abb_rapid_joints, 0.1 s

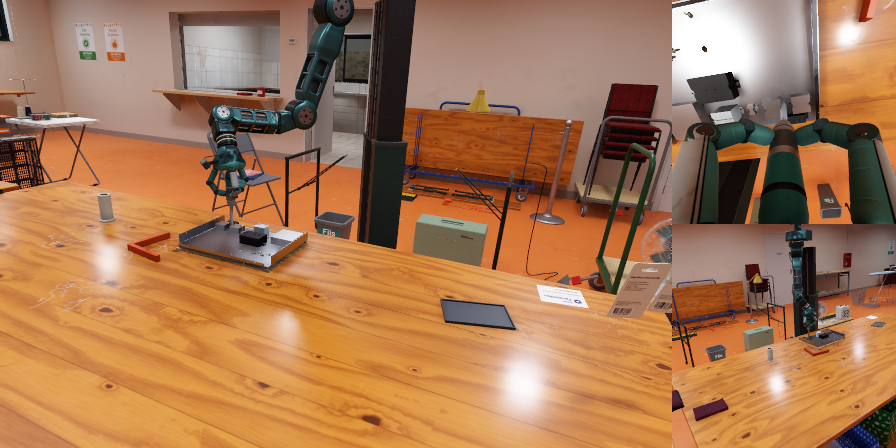R joints -22 13 83 40 -94 95, 396 203 122, -1 -1 -100, 36 -93 1, 24, tips 0 -21 134, 18 10 134, -17 10 134. Torso joints 816. Base. Camera 231 1474 494, -12 -93 -34, -99 11 5
MoveAbsJ [-22.1,12.6,82.7,39.8,-94.3,94.6], vmax, fine, tool0;
g_MoveTo 24.2;
Set_thumb [0.0,-20.7,134.4];
Set_index [17.7,10.2,133.9];
Set_middle [-17.3,10.0,133.6];
Set_torso [815.6];
Set_base [0.0,0.0,0.0];

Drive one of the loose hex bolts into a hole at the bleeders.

MoveAbsJ [-22.2,13.2,81.7,39.8,-94.1,94.6], vmax, fine, tool0;
g_MoveTo 9.6;
Set_thumb [1.0,-7.8,125.4];
Set_index [4.7,-4.8,121.9];
Set_middle [-5.4,5.0,125.8];
Set_base [0.2,0.0,0.0];
